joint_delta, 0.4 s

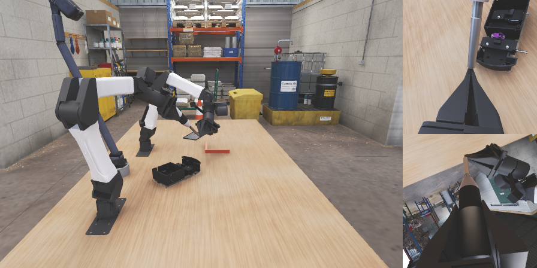R joints 69 -17 110 30 127 39, 267 9 257, 81 41 -42, -31 91 28, 36. L joints 11 18 97 60 38 59, 367 82 156, -9 -78 -61, -74 46 -49, 1. Camera 368 -1014 498, 0 96 -30, 100 -1 -1

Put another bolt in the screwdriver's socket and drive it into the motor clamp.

R500500500500500501490 L500500500500499500499
